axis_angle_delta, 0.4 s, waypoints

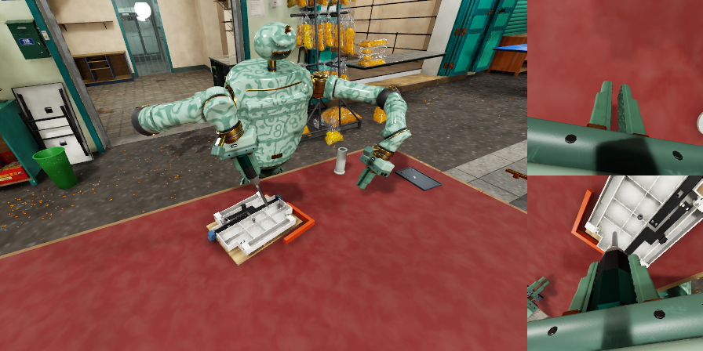R 518 -263 223, 7 30 -95, -49 -82 -30, 33. L 559 151 63, -9 -40 -91, -99 16 3, 9. Base. Camera 1079 -452 598, -77 32 -55, 41 91 -5

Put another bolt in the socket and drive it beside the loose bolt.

right position: -3.5 -7.8 0.6; rotation: -0.96 0.28 0.00 12.7; gripper: 0.0
left position: -2.0 13.8 -0.9; rotation: 0.96 -0.11 0.25 12.0; gripper: 1.0
base: 0.0 0.0 0.0
